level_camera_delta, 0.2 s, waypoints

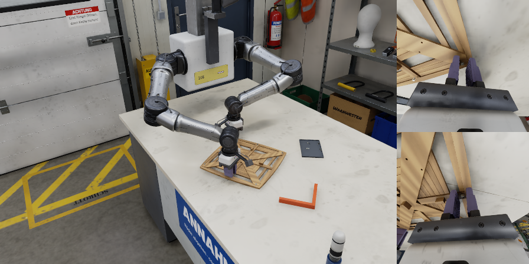R 83 865 1120, 1 100 0, -57 0 -82, 17. L 124 867 1416, 0 100 0, -40 0 92, 17. Base. Camera 896, -3 51 86, 100 6 0

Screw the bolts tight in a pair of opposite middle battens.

R500500500500499500500 B500500500
